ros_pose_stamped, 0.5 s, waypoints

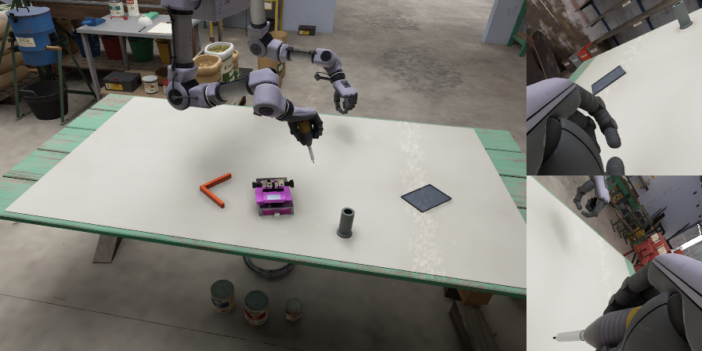R 425 -166 218, 38 11 -92, 29 93 24, 26, tips 15 25 124, 22 67 125, 5 64 125, -12 60 122, -31 61 110. L 435 253 121, 14 -18 -97, -79 57 -22, 1, tips 16 -34 109, 22 -58 110, 5 -43 74, -11 -40 66, -27 -38 59. Base. Camera 755 -1204 827, -35 74 -58, 90 43 1
right_pose: {position: {x: 0.4254, y: -0.1665, z: 0.2175}, orientation: {x: 0.167, y: 0.965, z: 0.091, w: 0.181}}
right_gripper: {position: 0.0256}
right_thumb: {thumb_x: 0.0148, thumb_y: 0.0248, thumb_z: 0.1239}
right_index: {index_x: 0.0222, index_y: 0.0667, index_z: 0.1252}
right_middle: {middle_x: 0.0050, middle_y: 0.0642, middle_z: 0.1251}
right_ring: {ring_x: -0.0119, ring_y: 0.0603, ring_z: 0.1217}
right_little: {little_x: -0.0310, little_y: 0.0609, little_z: 0.1097}
left_pose: {position: {x: 0.4345, y: 0.2532, z: 0.1211}, orientation: {x: -0.449, y: 0.886, z: -0.115, w: 0.023}}
left_gripper: {position: 0.0012}
left_thumb: {thumb_x: 0.0156, thumb_y: -0.0344, thumb_z: 0.1087}
left_index: {index_x: 0.0218, index_y: -0.0579, index_z: 0.1098}
left_middle: {middle_x: 0.0050, middle_y: -0.0433, middle_z: 0.0741}
left_ring: {ring_x: -0.0113, ring_y: -0.0402, ring_z: 0.0659}
left_little: {little_x: -0.0271, little_y: -0.0376, little_z: 0.0592}
base: {forward: 0.0000, left: 0.0000, turn_left: 0.000}

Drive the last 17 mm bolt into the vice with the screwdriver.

right_pose: {position: {x: 0.3809, y: -0.2370, z: 0.2311}, orientation: {x: 0.318, y: 0.938, z: -0.073, w: 0.112}}
right_gripper: {position: 0.0106}
right_thumb: {thumb_x: 0.0197, thumb_y: 0.0629, thumb_z: 0.1088}
right_index: {index_x: 0.0202, index_y: 0.0425, index_z: 0.1160}
right_middle: {middle_x: 0.0050, middle_y: 0.0541, middle_z: 0.1209}
right_ring: {ring_x: -0.0115, ring_y: 0.0610, ring_z: 0.1217}
right_little: {little_x: -0.0310, little_y: 0.0617, little_z: 0.1097}
left_pose: {position: {x: 0.4206, y: 0.2696, z: 0.1209}, orientation: {x: -0.420, y: 0.903, z: -0.082, w: 0.035}}
left_gripper: {position: 0.0014}
left_thumb: {thumb_x: 0.0156, thumb_y: -0.0344, thumb_z: 0.1088}
left_index: {index_x: 0.0218, index_y: -0.0579, index_z: 0.1099}
left_middle: {middle_x: 0.0050, middle_y: -0.0433, middle_z: 0.0742}
left_ring: {ring_x: -0.0114, ring_y: -0.0402, ring_z: 0.0660}
left_little: {little_x: -0.0271, little_y: -0.0377, little_z: 0.0588}
base: {forward: 0.0002, left: 0.0000, turn_left: 0.000}
